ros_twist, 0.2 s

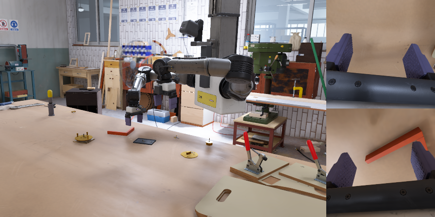R 456 -254 73, 0 0 -100, 88 48 0, 93. L 470 261 291, -8 -2 -100, -34 94 0, 86. Base. Camera 984 1421 557, -39 -89 -22, -92 40 1

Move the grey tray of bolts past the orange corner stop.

right_twist: {linear: {x: 0.000, y: 0.000, z: 0.000}, angular: {x: 0.00, y: 0.00, z: 0.00}}
right_gripper: {position: 0.093}
left_twist: {linear: {x: 0.000, y: 0.000, z: 0.000}, angular: {x: 0.00, y: 0.00, z: 0.00}}
left_gripper: {position: 0.086}
cmd_vel: {linear: {x: -0.049, y: -0.026}, angular: {z: 0.53}}
